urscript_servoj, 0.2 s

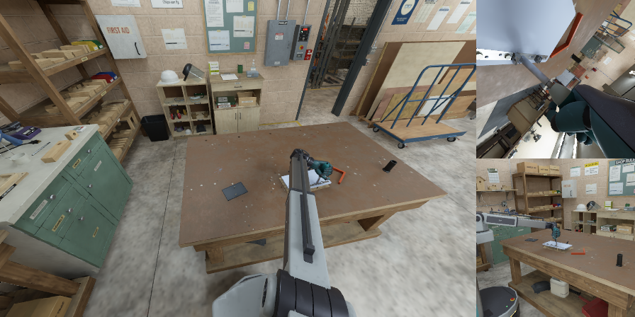R joints 27 78 270 -75 -98 9, 537 -487 165, -96 -24 -12, 26 -94 -21, 0, tips 36 65 102, 19 31 74, 5 28 74, -9 26 68, -20 27 68. Torso joints 645. Base. Camera 35 155 872, 73 -13 -67, -18 -98 0
servoj([0.4780, 1.3583, 0.270, -1.3073, -1.7172, 0.1542])
rq_move(255)
set_thumb([0.036, 0.065, 0.102])
set_index([0.019, 0.031, 0.074])
set_middle([0.005, 0.028, 0.074])
set_ring([-0.009, 0.026, 0.068])
set_little([-0.020, 0.027, 0.068])
set_torso([0.645])
set_base([0.000, 0.000, 0.0000])

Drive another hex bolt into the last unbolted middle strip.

servoj([0.4775, 1.3507, 0.271, -1.3176, -1.7196, 0.1570])
set_thumb([0.034, 0.068, 0.100])
set_index([0.020, 0.030, 0.068])
set_middle([0.005, 0.029, 0.073])
set_ring([-0.008, 0.026, 0.062])
set_little([-0.018, 0.028, 0.053])
